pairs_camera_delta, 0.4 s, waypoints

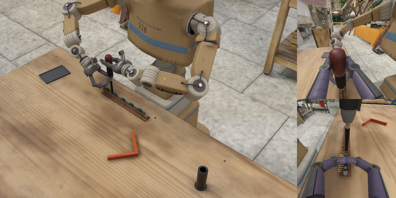R -213 -65 1752, 65 75 -10, -67 51 -54, 0, tips 0 -6 130, 0 5 130. L -182 -191 1636, -57 -41 71, 81 -41 41, 12, tips 0 -8 150, 0 -37 157. Base. Camera 1178, -1 -74 -67

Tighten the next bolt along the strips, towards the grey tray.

R: position x=+0 y=+0 z=+0 thumb thumb_x=+0 thumb_y=+2 thumb_z=-2 index index_x=+0 index_y=-5 index_z=-3 | L: position x=+0 y=+1 z=+1 rotation rx=+0.0 ry=+0.1 rz=-0.1 grip=-12 thumb thumb_x=+9 thumb_y=-49 thumb_z=-42 index index_x=-9 index_y=+61 index_z=-16 | base forward=+0 left=+0 turn_left=+0.0
